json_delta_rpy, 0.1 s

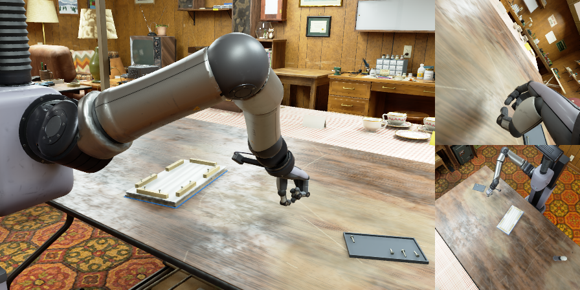R 500 -324 43, 3 -7 -100, 98 -17 5, 0, tips 14 30 91, 15 49 92, 6 37 63, -8 34 55. Base. Camera -302 -734 438, 76 59 -27, 62 -79 1

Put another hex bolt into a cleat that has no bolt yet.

{"arm": {"position": {"x": -0.9, "y": -21.6, "z": -0.8}, "rotation": {"roll": 1.0, "pitch": -0.3, "yaw": -3.4}, "grip": 0.01}}
